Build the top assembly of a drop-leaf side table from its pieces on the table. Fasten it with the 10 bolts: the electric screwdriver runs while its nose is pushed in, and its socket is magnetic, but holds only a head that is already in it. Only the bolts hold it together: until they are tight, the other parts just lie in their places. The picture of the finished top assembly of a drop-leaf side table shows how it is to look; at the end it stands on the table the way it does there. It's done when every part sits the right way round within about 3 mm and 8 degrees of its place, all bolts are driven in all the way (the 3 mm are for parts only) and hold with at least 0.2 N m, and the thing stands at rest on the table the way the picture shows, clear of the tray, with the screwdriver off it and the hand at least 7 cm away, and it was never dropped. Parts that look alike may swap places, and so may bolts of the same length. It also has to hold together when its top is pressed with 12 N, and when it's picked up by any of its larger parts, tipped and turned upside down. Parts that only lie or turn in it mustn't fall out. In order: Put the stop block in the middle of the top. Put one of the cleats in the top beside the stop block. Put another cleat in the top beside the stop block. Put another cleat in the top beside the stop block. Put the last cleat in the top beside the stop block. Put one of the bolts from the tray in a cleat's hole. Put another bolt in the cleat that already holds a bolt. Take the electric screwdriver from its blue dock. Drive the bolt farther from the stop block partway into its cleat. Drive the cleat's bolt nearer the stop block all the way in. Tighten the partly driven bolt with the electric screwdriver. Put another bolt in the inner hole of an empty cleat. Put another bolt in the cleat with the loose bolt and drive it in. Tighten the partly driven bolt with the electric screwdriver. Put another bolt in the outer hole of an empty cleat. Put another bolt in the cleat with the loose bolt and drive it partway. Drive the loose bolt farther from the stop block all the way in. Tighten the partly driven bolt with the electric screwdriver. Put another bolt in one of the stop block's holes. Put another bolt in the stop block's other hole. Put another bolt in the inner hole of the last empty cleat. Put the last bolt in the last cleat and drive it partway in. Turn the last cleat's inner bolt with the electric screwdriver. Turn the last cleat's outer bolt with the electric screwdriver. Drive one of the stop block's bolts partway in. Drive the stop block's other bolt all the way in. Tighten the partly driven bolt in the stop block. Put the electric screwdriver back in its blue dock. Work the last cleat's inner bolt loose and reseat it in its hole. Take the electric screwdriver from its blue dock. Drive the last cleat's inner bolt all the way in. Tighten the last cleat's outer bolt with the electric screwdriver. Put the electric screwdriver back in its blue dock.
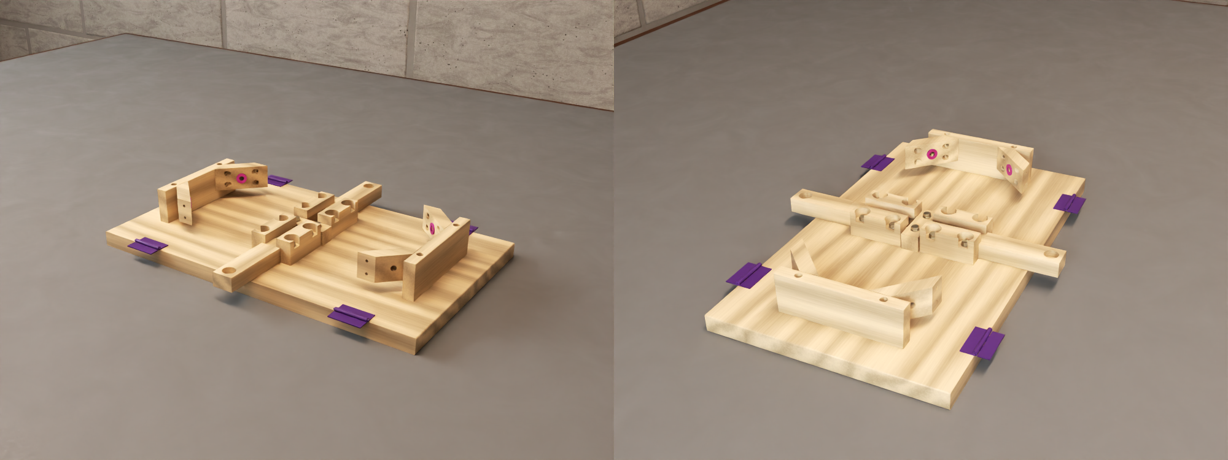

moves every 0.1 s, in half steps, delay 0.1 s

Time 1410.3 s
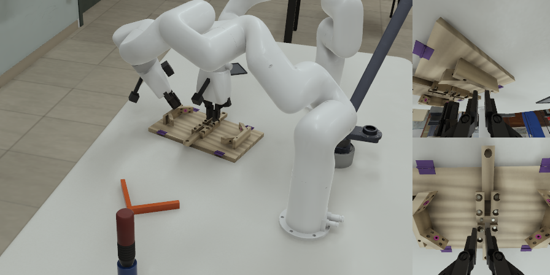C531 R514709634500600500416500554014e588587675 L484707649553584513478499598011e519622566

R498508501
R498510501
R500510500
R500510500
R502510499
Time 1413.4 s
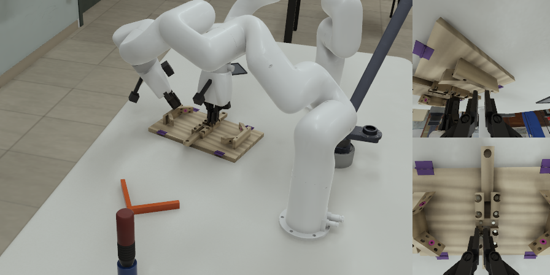C531 R514711634495600492416501554006e589586676 L484707649553584513478499598011e519622566

R500498500
R500498500500500500500
hold
hold
hold
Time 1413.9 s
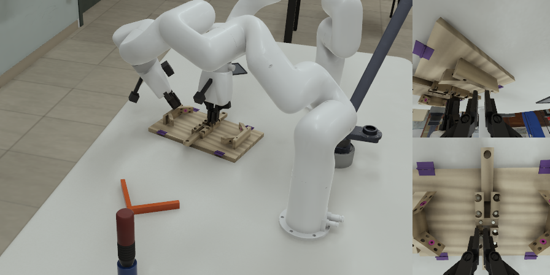C531 R514711634495600491416500554006e589586676 L484707649553584513478499598011e519622566

hold
hold
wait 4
R500498500499500503500
R500498500497500503500
R500498500495500504500
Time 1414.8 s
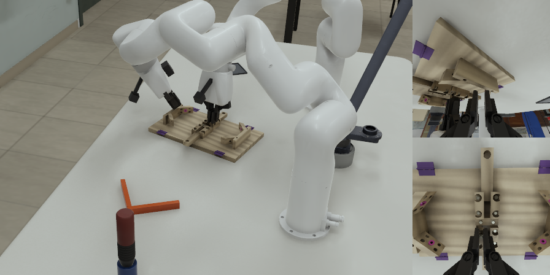C531 R514711634494599490416500555006e590586677 L484707649553584513478499598011e519622566

R500498500494500502500
R500496500495500504500
R500496500495500504500
hold
hold
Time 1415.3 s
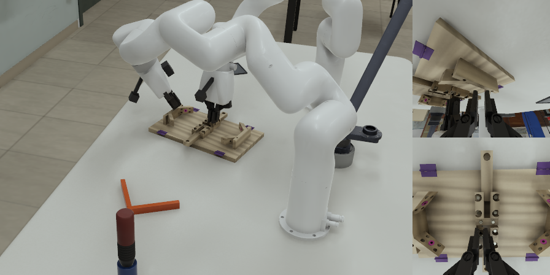C531 R514711634492599487416501555006e590586677 L484707649553584513478499598011e519622566

hold
hold
hold
hold
hold
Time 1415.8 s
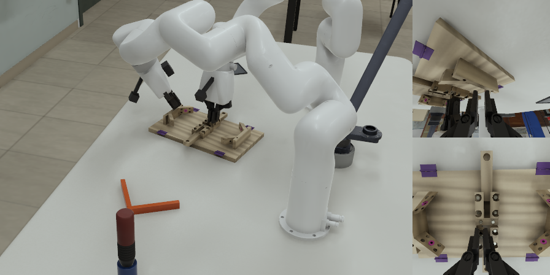C531 R514711634492599487416500555006e591586677 L484707649553584513478499598011e519622566

hold
hold
hold
hold
hold
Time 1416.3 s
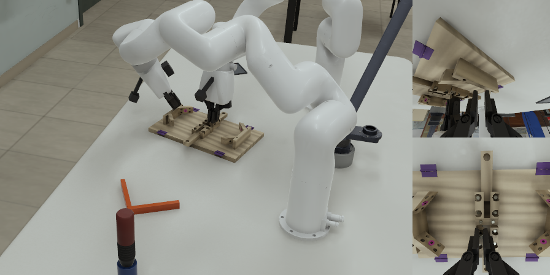C531 R514711634492599487416500555006e591586677 L484707649553584513478499598011e519622566

hold
R500498500498500501500
R500498500497500503500
R500498500495500504500
R501498502495500504500
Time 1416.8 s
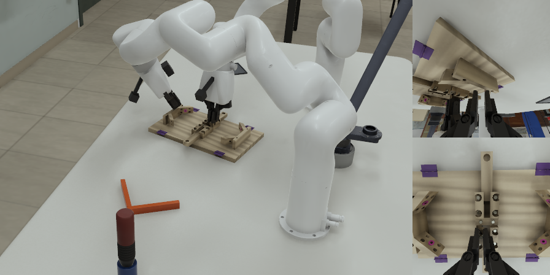C531 R514711634491598485416501555006e591586677 L484707649553584513478499598011e519622566

R501498502495500504500
R501498502495500504500
R501498502495500504500
hold
hold
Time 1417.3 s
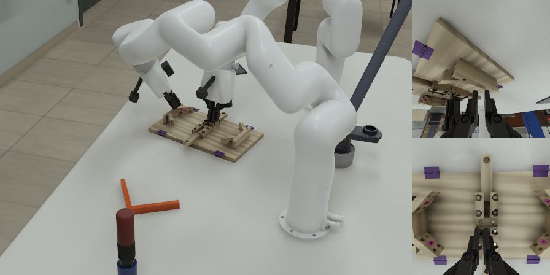C531 R514711634489598482416501555006e592585677 L484707649553584513478499598011e519622566

hold
hold
hold
hold
hold
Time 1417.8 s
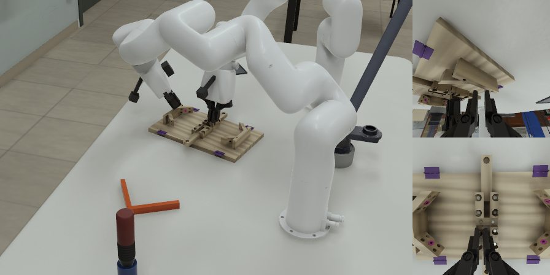C531 R514711634488598482416500555006e592585677 L484707649553584513478499598011e519622566

hold
hold
hold
hold
hold
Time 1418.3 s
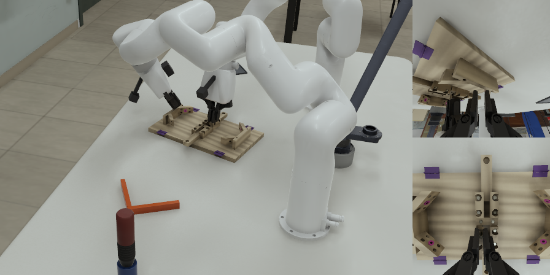C531 R514711635488598482416500555006e592585677 L484707649553584513478499598011e519622566

hold
R500498500498500501500
R501498502497500503500
R501498502495500504500
R501498502495500504500
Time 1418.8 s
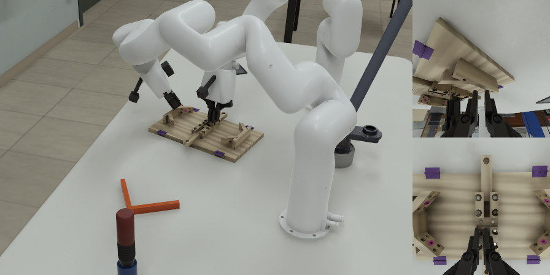C531 R514711635487597480416500555006e592585677 L484707649553584513478499598011e519622566

R500498500495500504500
R500498500495500504500
hold
hold
hold
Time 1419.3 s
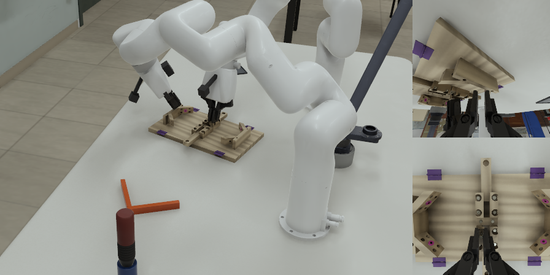C531 R514711635486596477416500555006e593585677 L484707649553584513478499598011e519622566

hold
hold
hold
hold
hold
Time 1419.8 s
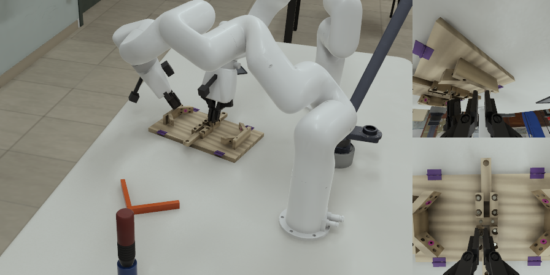C531 R514711635486596477416500555006e593585677 L484707649553584513478499598011e519622566

hold
hold
hold
hold
hold
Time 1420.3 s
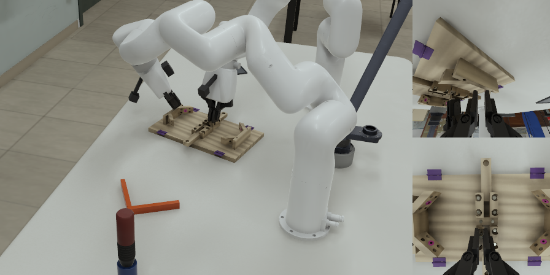C531 R514711635486596477416500555006e593585677 L484707649553584513478499598011e519622566

hold
R500498500496500501500
R500498500495500504500
R500498500495500504500
R500498500495500504500
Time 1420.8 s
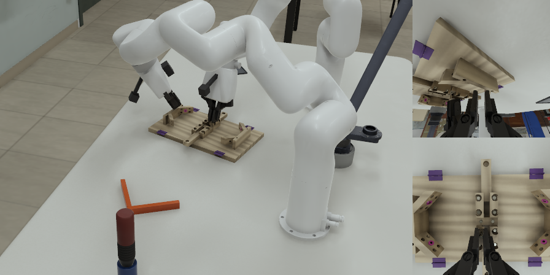C531 R514711635484595475416501555006e593585677 L484707649553584513478499598011e519622566

R500498500495500504500
R500498500495500504500
hold
hold
R500498500498500501500
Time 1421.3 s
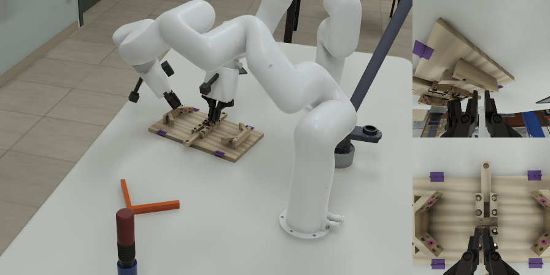C531 R515711635482595472416500555006e594585677 L484707649553584513478499598011e519622566

hold
hold
hold
hold
hold
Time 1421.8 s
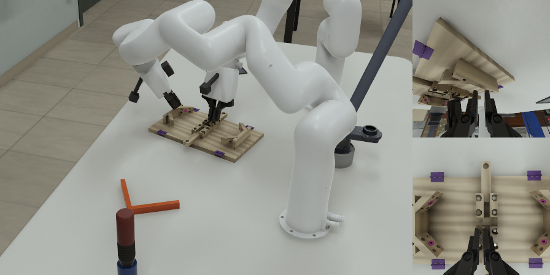C531 R515711635482594472416500555006e594585677 L484707649553584513478499598011e519622566

hold
hold
hold
hold
hold
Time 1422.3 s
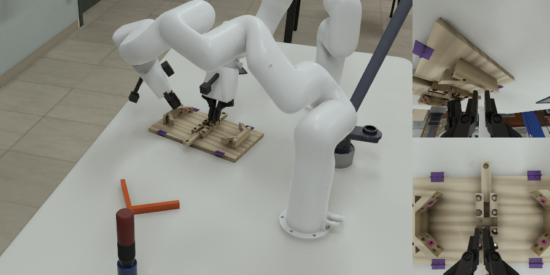C531 R515711635482594472416500555006e594585677 L484707649553584513478499598011e519622566

hold
R500500500497500503500
R500498500495500504500
R500498500495500504500
R500498500494500502500
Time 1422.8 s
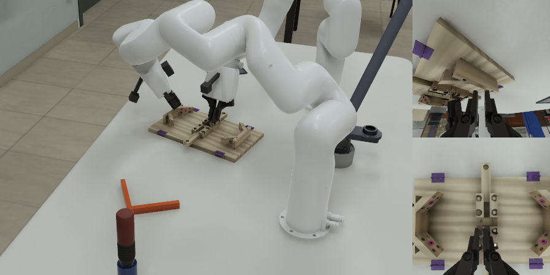C531 R515711635480593470416500554006e594585677 L484707649553584513478499598011e519622566

R500498500492500502500
R500498500495500504500
hold
R499500498498500501500
hold
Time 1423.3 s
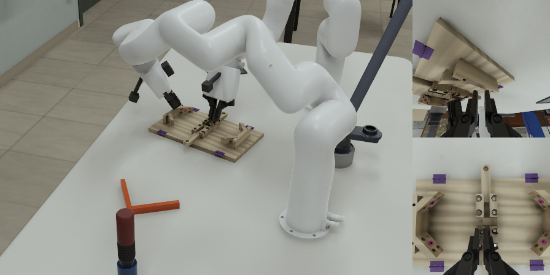C531 R515711635479592467416500554005e594585677 L484707649553584513478499598011e519622566

hold
hold
hold
hold
hold
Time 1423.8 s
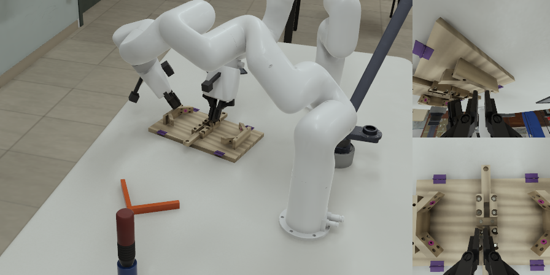C531 R515711635479592467416500554005e594585677 L484707649553584513478499598011e519622566

hold
hold
hold
hold
hold
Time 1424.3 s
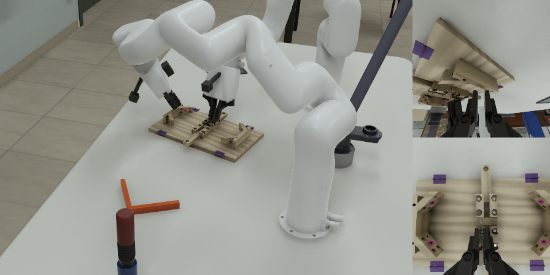C531 R515711635479592467416500554005e594585677 L484707649553584513478499598011e519622566

hold
hold
hold
hold
hold
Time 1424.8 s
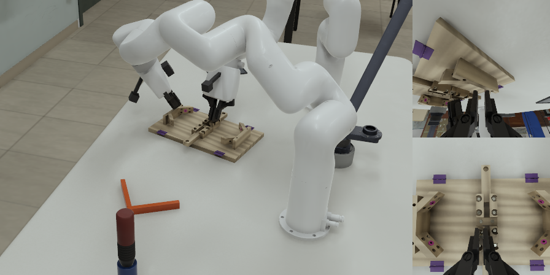C531 R515711635479592467416500554005e594585677 L484707649553584513478499598011e519622566

hold
hold
hold
hold
hold
